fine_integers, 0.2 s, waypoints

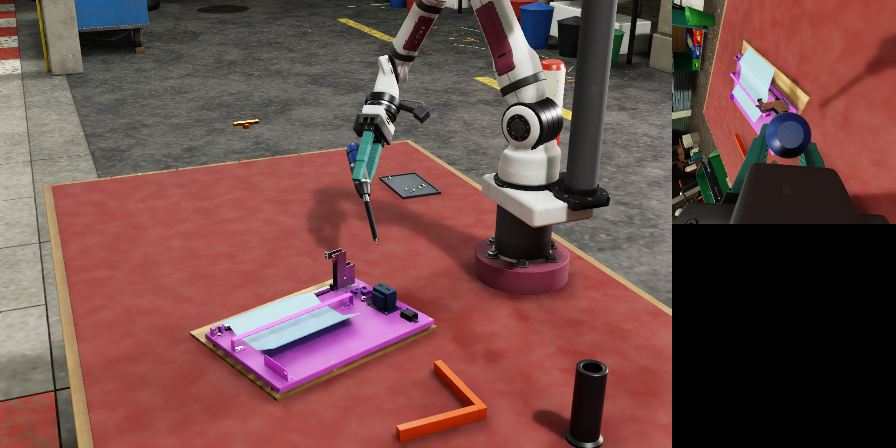R 252 -159 926, 48 53 -69, -53 -45 -72, 29. Camera 795 1218 1456, -31 -87 -38, -94 34 -2
25178,-15925,92601,-21621,9490,-3166,2946

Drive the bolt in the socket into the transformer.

26718,-13435,93559,-23174,6287,-3597,24
